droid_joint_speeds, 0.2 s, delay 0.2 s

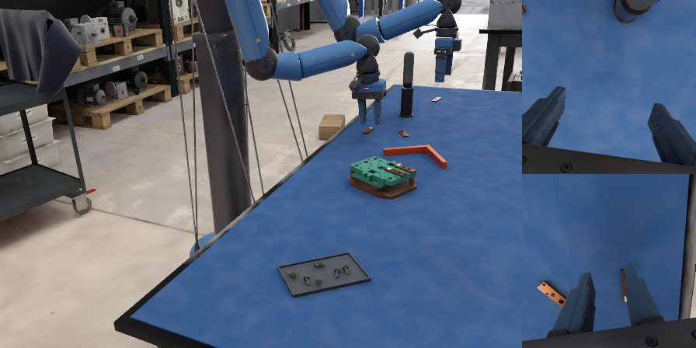R joints -43 6 93 0 -95 -49, 380 66 53, 6 4 -100, -100 -5 -6, 34. L joints 10 20 91 0 -111 -10, 543 300 152, 0 0 -100, 0 100 0, 94. Torso joints 716. Base. Camera 877 -1463 559, -47 79 -39, 87 49 -6

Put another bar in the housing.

[-0.10, 0.15, -0.34, 0.04, 0.07, 0.25, 0.67, 0.00, 0.00, -0.01, 0.00, 0.00, 0.00, 0.00, 0.000, 0.000, 0.000, 0.00]
